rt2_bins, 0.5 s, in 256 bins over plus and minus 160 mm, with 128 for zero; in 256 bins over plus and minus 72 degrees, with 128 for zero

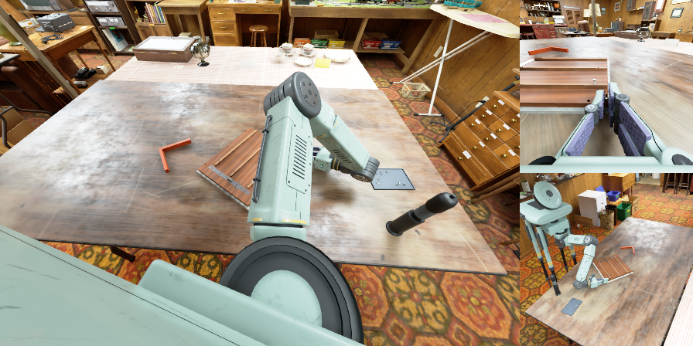R 741 36 792, 31 92 -25, 95 -32 0, 6. Base. Head 19 53. Camera 225 24 1300, 57 19 -80, 32 -95 0

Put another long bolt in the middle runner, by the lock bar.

0 129 130 140 114 133 128 254 128 128 128 128 128
